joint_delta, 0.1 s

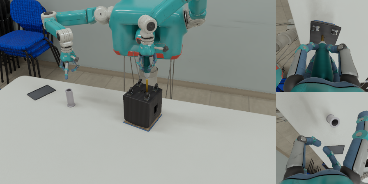R joints 30 84 -29 126 -94 91 -54, 340 -391 950, 0 -1 -100, 20 -98 1, 11, tips 0 -12 111, 96 0 108, 0 12 111, -94 0 110. L joints 135 32 -124 93 -37 58 92, 440 67 1073, 0 0 -100, 79 61 0, 26, tips 0 20 122, 20 0 122, 0 -20 122, -21 0 122. Torso joints 460. Base. Camera 1589 264 1693, -82 -17 -55, -20 98 -1

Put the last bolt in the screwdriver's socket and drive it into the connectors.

R500500500500500500500501t500500500i499500501m500500500r497500497 L500500501499500502499485t501470480i459502464m502541466r540502466 B500500500
